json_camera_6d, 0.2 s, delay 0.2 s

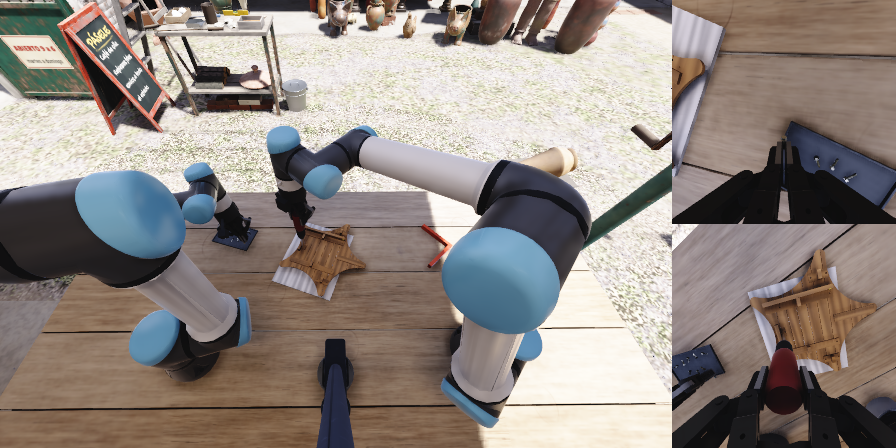R -119 -24 810, 0 59 81, 82 46 -33, 34. L -341 44 951, 22 69 69, -97 21 10, 2. Camera 855, 0 -59 -81
{"right": {"position": [-0.119, -0.024, 0.810], "rotation": [0.567, -0.665, 0.486, 0.824, 0.458, -0.334], "gripper": 0.034}, "left": {"position": [-0.341, 0.044, 0.951], "rotation": [0.077, 0.690, -0.720, -0.973, 0.210, 0.098], "gripper": 0.002}}

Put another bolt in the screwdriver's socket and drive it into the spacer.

{"right": {"position": [-0.119, -0.021, 0.814], "rotation": [0.567, -0.666, 0.486, 0.824, 0.458, -0.333], "gripper": 0.000}, "left": {"position": [-0.289, 0.059, 0.936], "rotation": [0.281, 0.525, -0.803, -0.896, 0.444, -0.023], "gripper": 0.000}}
